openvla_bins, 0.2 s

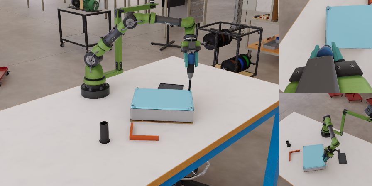R 272 -148 1828, 4 100 -8, -100 3 -8, 41. Camera 803, 0 -92 -39

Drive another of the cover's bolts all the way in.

128 129 128 128 128 128 4
